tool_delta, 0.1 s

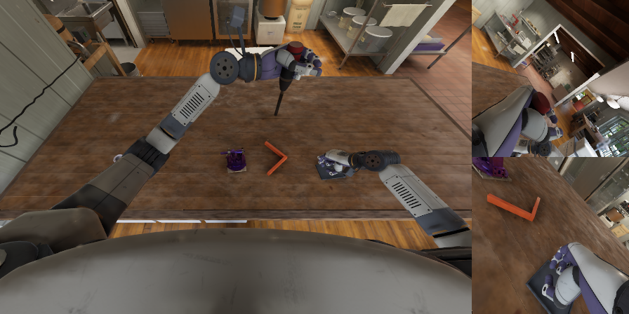R 400 631 330, -2 100 -7, -43 5 90, 5, tips 17 33 106, 18 61 108, 6 44 73, -10 40 66, -21 39 59. L 192 196 375, 85 0 -52, -52 3 -85, 9, tips 16 -16 126, 20 -37 117, 6 -43 77, -10 -39 76, -22 -36 73. Base. Head 0 58. Camera 656, 0 85 53, 100 0 0

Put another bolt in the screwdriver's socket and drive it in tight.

R494499498503504483499t500501500i500500500m500500502r500500500l500500500 L501500500500499500498t501498500i500500500m500499496r500498490l501497485 B500500500 E501500
